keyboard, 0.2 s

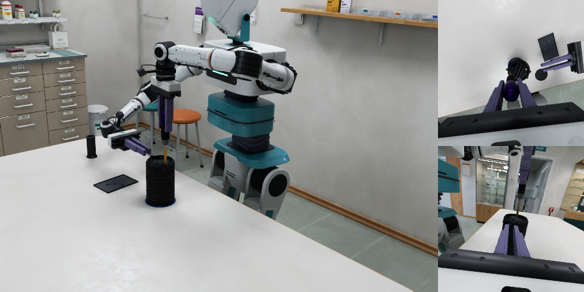R -256 647 1659, 70 8 -70, -71 0 -71, 13. L -167 503 1533, -1 100 0, -57 0 82, 35. Base. Camera 805, 1 35 94, 100 -4 0

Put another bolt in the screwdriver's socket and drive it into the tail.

R> a1 f1 i1 L> x35
